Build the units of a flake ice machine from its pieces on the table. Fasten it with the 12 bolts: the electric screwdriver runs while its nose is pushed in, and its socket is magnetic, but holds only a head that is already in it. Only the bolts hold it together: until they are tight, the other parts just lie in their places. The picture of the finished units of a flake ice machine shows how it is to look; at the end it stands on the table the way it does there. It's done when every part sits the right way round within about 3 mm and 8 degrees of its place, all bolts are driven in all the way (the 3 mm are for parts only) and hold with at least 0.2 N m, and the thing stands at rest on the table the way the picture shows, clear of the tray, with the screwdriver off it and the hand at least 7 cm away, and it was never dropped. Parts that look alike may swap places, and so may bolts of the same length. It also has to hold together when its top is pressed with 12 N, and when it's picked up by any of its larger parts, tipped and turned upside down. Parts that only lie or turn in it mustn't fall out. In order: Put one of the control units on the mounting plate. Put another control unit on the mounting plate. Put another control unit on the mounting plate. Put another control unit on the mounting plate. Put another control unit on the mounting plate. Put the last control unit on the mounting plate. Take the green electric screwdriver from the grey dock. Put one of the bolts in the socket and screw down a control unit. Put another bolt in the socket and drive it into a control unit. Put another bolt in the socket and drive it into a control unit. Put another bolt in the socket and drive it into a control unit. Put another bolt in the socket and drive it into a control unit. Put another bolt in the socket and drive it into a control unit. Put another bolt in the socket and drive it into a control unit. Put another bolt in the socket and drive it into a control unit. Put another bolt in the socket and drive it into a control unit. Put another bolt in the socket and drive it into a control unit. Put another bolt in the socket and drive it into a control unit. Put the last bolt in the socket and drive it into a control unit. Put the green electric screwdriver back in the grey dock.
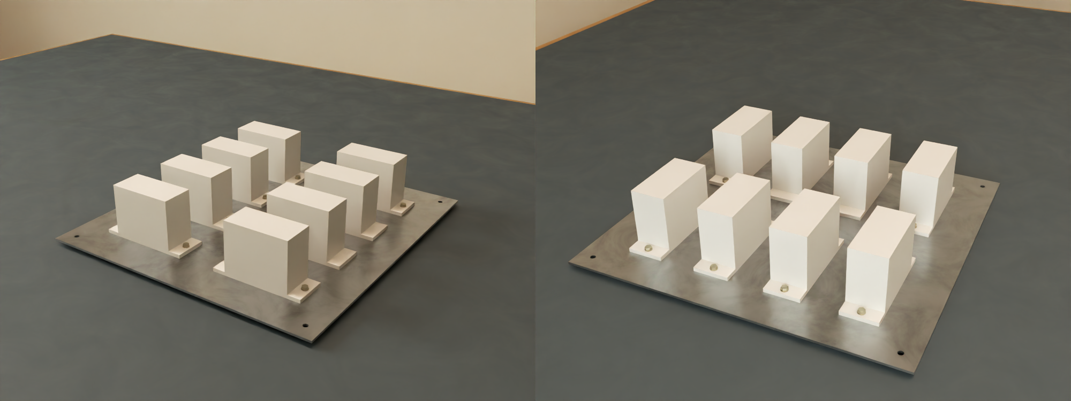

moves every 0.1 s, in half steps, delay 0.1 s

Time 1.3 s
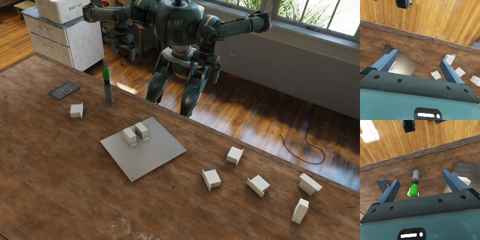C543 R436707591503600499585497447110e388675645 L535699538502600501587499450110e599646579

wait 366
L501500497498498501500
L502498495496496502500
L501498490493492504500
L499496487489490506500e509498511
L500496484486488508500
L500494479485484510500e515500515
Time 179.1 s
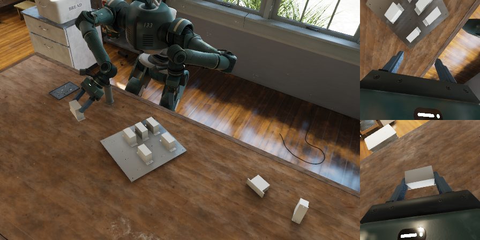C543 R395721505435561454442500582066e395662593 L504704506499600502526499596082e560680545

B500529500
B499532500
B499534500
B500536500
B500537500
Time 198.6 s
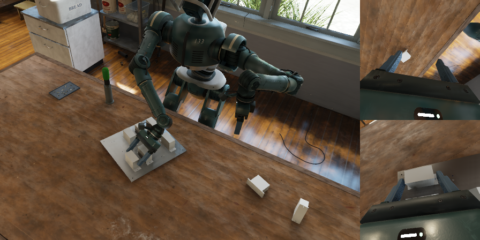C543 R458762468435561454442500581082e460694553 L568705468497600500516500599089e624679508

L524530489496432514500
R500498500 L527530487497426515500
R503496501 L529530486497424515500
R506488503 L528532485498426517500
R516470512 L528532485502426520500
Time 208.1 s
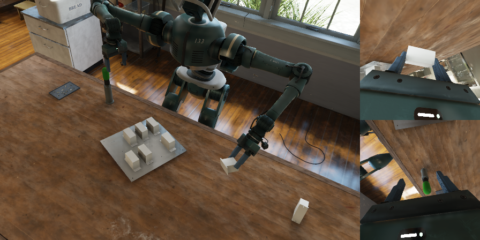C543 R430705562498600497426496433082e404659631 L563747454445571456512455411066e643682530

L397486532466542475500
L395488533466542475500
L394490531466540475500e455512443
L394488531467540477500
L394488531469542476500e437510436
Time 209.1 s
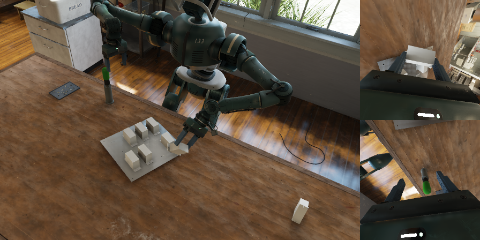C543 R430704562498600497426496433082e404659631 L508742472444569455434430473066e615689502

L396494535468542474500e394492458
L396492535469540476500
L393490534469540476500
L393494534466542475500e381480483
L395498533466542475500
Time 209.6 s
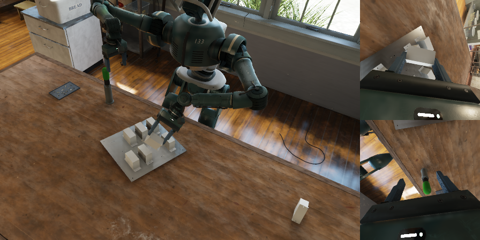C543 R430705562498600497426496433082e404659631 L480741481443569456418446520066e587687492

L395500533468542474500
L398502534469540476500e386478513
L400506535469540476500
L401510532469540476500
L411516529471536480500
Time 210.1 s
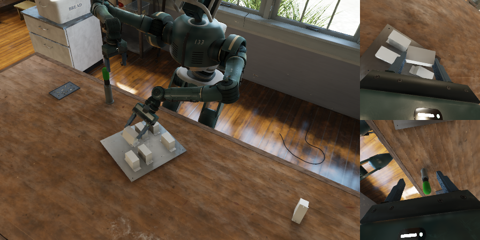C543 R430705562498600497426496433082e404660631 L453742490443570457425477562066e556681493

L428526524477528483500e422500532
L450536516484520488500
L469546510490514494500
L487554505
L496546500
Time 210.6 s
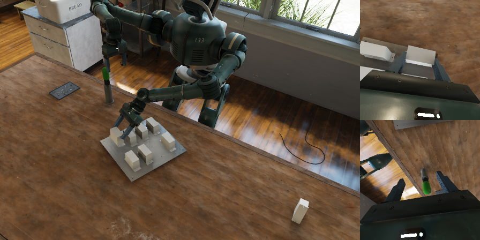C543 R430705562498600497426496433082e403659631 L439751494442569457439497579066e537683501

L501536497500500500500
L502526499
L501516502
hold
hold
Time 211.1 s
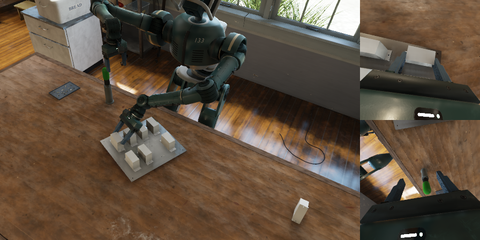C543 R430705562498600497426496433082e403659631 L438759494442569457439498579066e536689502

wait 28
L500500500501500497500
L500502500503500496500
L500504500504500495500
L501504502506500494500
L501504502
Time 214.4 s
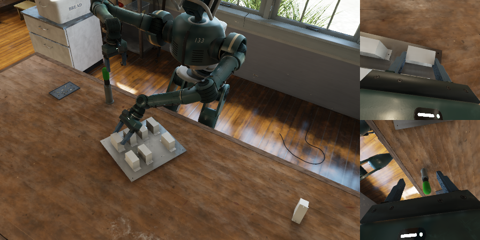C543 R430705562498600497426496433082e403659631 L439759494444572458439498579066e535689502

L500504500501500497500
L500504500
L500504500
hold
L502506499
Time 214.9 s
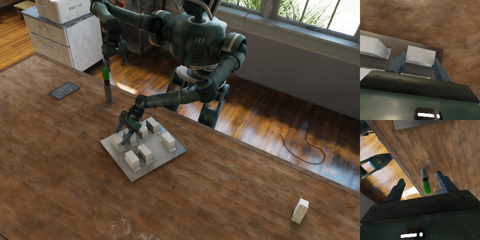C543 R430705562498600497426496433082e403659631 L439760495445573460439498579066e535689503

hold
L500504500
hold
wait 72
L500504500500500500516
hold
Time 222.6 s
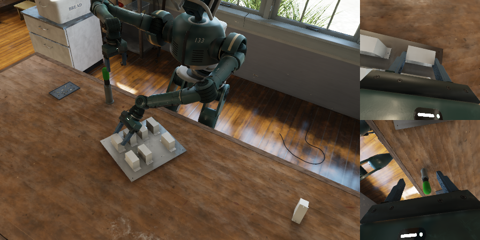C543 R430705562498600497426496433082e403659631 L439761495445573460439497579066e535690503

hold
hold
hold
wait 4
L501496502
L504490503
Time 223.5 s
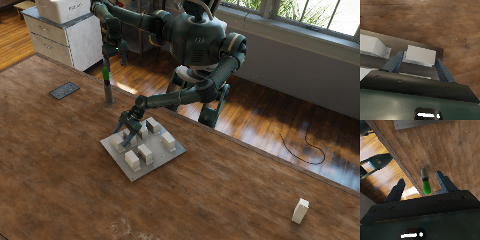C543 R430705562498600497426496433082e403659631 L439761495445573460439497579082e535690503

L511472508
L520454512500498500500
L532448512503494501500
L545456503506488506467e539468479
L559468488511480512500
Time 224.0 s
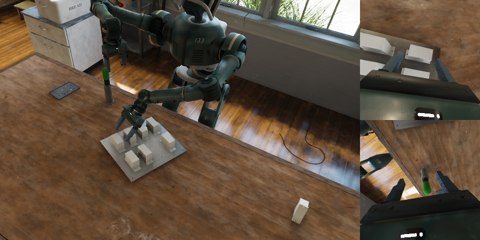C543 R430705562498600497426496433082e403659631 L443753497446573459437497578082e539685500

L575478475518470515500
L586492466521462518500
L593496458523458521500e596516475
L597500453524456523500
L596498451525456525500
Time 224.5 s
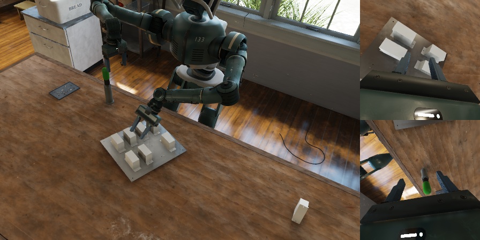C543 R430705562498600497426496433082e403658631 L463748490447572455420476555049e559684493

L597500453523456526500e607518496
L597500453523456526500
L596498451523456526500
L596498450523458526500e602508519
L596500450523458526500
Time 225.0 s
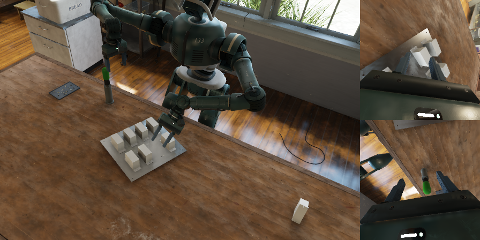C543 R430705562498600497426496433082e404659631 L488747478449570450416448512049e588690492

L595500452523458529500
L596500454523458529500
L598498450523456529500e586494539
L598498450523456529500
L596498454523458529500
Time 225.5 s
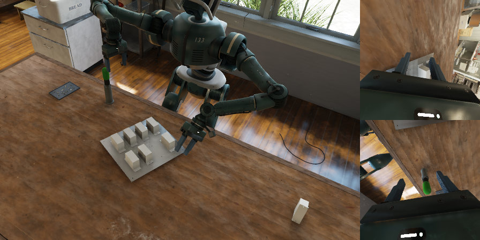C543 R430705562498600497426496433082e403659631 L513746465452569446435430469049e613690501

L598500455523460529500
L597500453522458531500
L597500453522458531500
L597498456522460531500
L598498455520460532500
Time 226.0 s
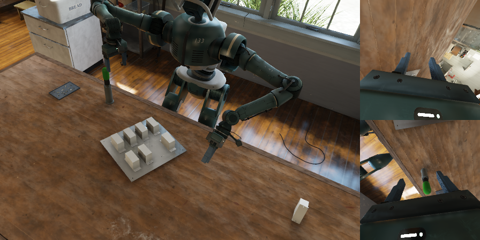C543 R430705562498600497426496433082e404659631 L538746452454567442474427436049e630688513

L596498454520460532500
L597498453520460532500
L597498453520460532500
L597496453520460532500
L596496454521460534500
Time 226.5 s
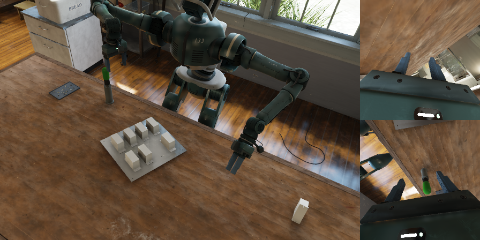C543 R430705562498600497426496433082e404659631 L564745440457565438521440422049e639684523

L597498453519460535500
L599498452519460535500
L597500453519462535500
L597500453519462535500
L590500457518464533500
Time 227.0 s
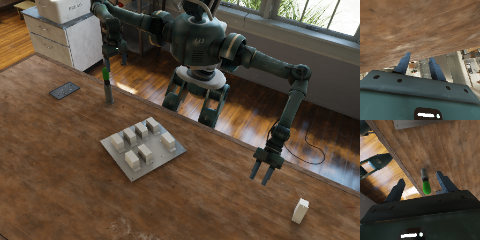C543 R430705562498600497426496433082e404659631 L590744427459564435563468429049e641682527

L581500460516468532500
L567500468513474527500
L554500474510478522500
L536498482508484514500
L521498488505490509500
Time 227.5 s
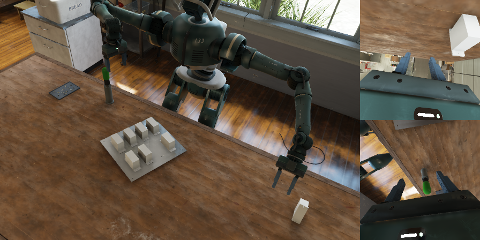C543 R430705562498600497426496433082e404659631 L610744417460562433584496447049e639684524

L511500494
L504500498501498502500
hold
hold
L500500500
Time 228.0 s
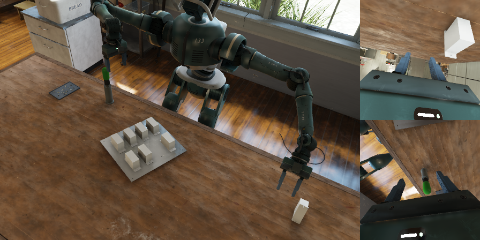C543 R430705562498600497426496433082e404659631 L613744415461563432587501451049e639684523

hold
B499501500
B494507500
B486515500
B477523500
B472528500
B471530500
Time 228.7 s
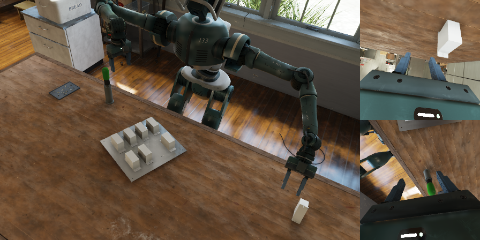C543 R437705563498600497426496433082e411659633 L620744417461563432587501451049e646684525

B472529500
B476524500
B483517500
B491509500
hold
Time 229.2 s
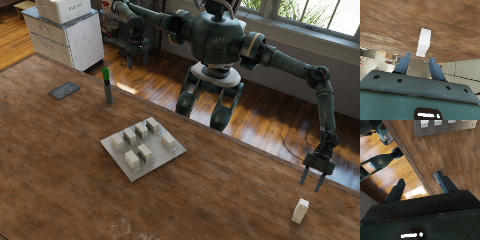C543 R456704568498600496426496433082e429659637 L639744422461562432587501451049e664684529

hold
hold
hold
hold
hold
hold
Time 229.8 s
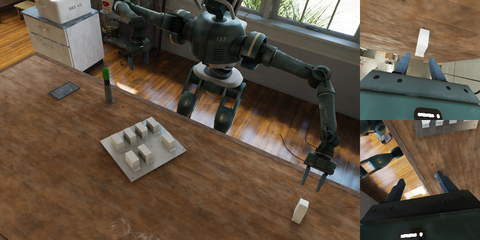C543 R457705568498600497426496433082e430659637 L640744422461562432587501451049e665684529

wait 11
L498506496
L498516492
L494532485502498499500
L490544478
L485546474
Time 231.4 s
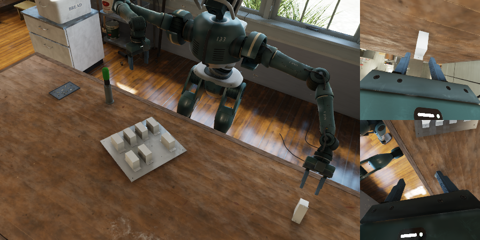C543 R457705568498600497426496433082e430659637 L639748419462563433587501451049e663686527

L485538472499498498500
L486528475
L488520479
L491514484
L493510488
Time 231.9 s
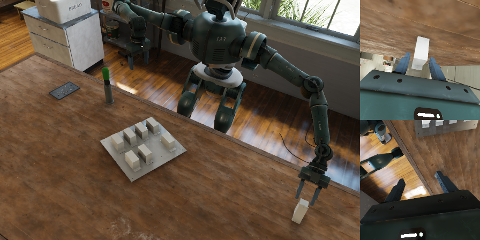C543 R457705568498600497426496433082e430659637 L635756413463563432588500452049e656692520

hold
hold
L500500500
hold
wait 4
L500500500500500500460
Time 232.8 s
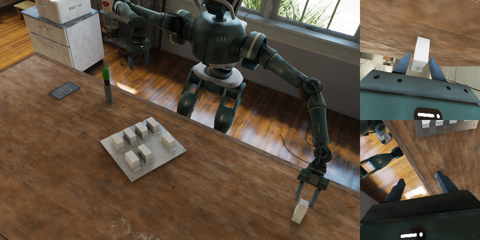C543 R457705568498600497426496433082e430659637 L635757412463563432588500452049e654694518

L500500500500500500460
L500500500500500500460
L500500500500500500466
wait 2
L500496500
L500486500
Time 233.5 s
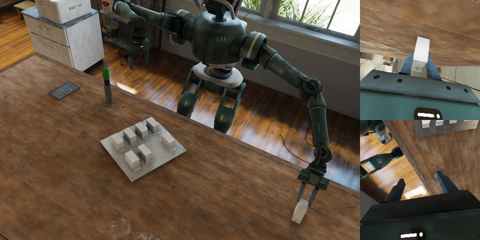C543 R457705568498600497426496433082e430659637 L635757412463563432588500452032e654694518

L500470500
L502454499
L502450499
L500460500
L501474502
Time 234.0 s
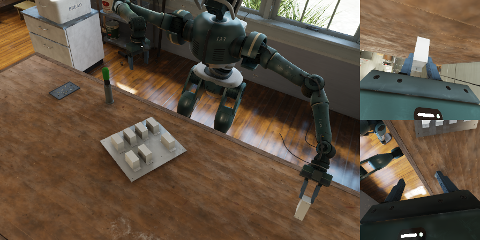C543 R457705568498600497426496433082e430659637 L635750412463563432588500452032e657690520

L498488501
L500496500
hold
hold
hold
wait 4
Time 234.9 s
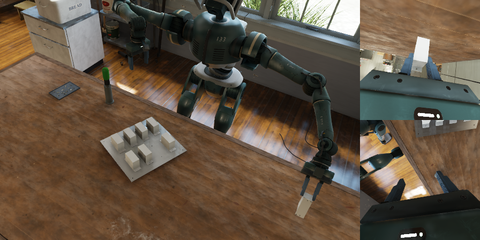C543 R457705568498600497426496433082e430659637 L635746412463563432588500452032e658688521

hold
L498498501500502500500
L489498506499508494500
L479498512497516486500
L461498521493532474500
L447498532491546466500
L434496538488558461500
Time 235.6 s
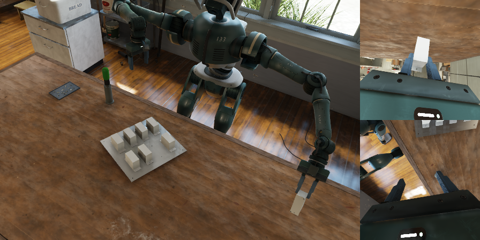C543 R457705568498600497426496433082e430659637 L629746415460566437577487438032e658688521

L430496543487564459500
L428496544485568460500
L428496544482568464500
L426496543482570467500
L426496543480570468500
